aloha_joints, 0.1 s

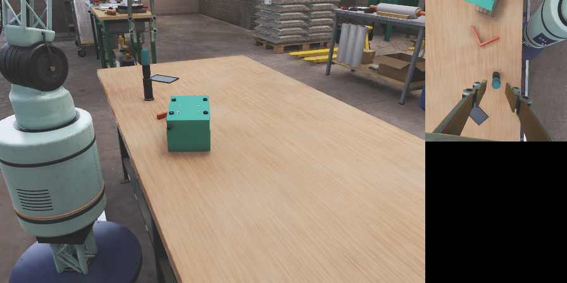R joints 25 9 125 0 46 -42, 502 -220 284, 0 1 -100, -28 96 0, 58. Torso joints 15. Base. Camera -928 -573 538, 89 4 -46, 5 -100 0
[0.440, 0.164, 2.174, 0.005, 0.803, -0.735, 0.33, 0.015, 0.000, 0.000, 0.000]

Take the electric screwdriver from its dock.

[0.440, 0.166, 2.176, 0.005, 0.798, -0.735, 0.31, 0.015, 0.000, 0.000, 0.000]
